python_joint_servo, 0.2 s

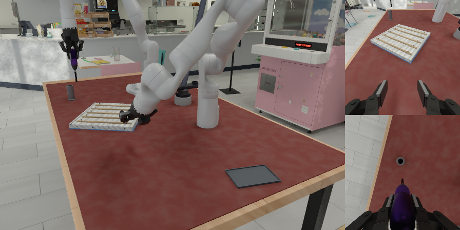R joints 14 25 16 82 -7 74 -70, 537 -295 275, 0 0 -100, -95 -31 0, 35. L joints -66 57 -47 101 -7 60 121, 434 380 119, 0 -77 -64, -100 0 0, 60. Camera 730 1251 489, -44 -82 -36, -88 47 0
right.servo_j([0.249, 0.432, 0.274, 1.423, -0.117, 1.300, -1.225])
right.gripper.move(0.035)
left.servo_j([-1.150, 0.992, -0.822, 1.756, -0.115, 1.045, 2.104])
left.gripper.move(0.060)

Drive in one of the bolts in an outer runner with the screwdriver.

right.servo_j([0.310, 0.412, 0.219, 1.496, -0.095, 1.248, -1.161])
right.gripper.move(0.000)
